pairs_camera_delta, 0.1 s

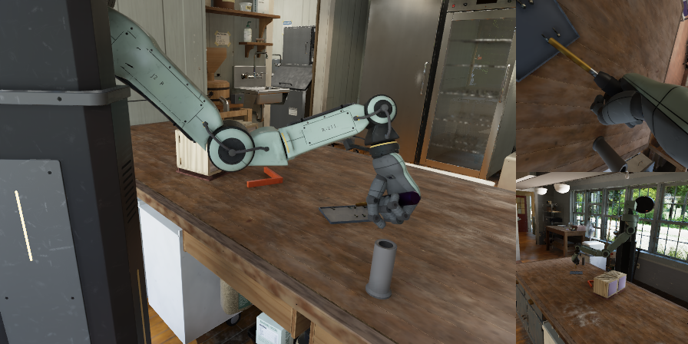R 273 126 774, -42 87 -24, 85 47 22, 0, tips 44 76 123, 27 49 77, 7 48 77, -13 45 71. Base. Camera 425, 2 -95 -32

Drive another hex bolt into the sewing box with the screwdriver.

position x=+3 y=+21 z=-1 rotation rx=+1.0 ry=+1.6 rz=+0.4 thumb thumb_x=-1 thumb_y=+2 thumb_z=-1 index index_x=+0 index_y=+7 index_z=-8 middle middle_x=+0 middle_y=+7 middle_z=-6 ring ring_x=+0 ring_y=+3 ring_z=-3
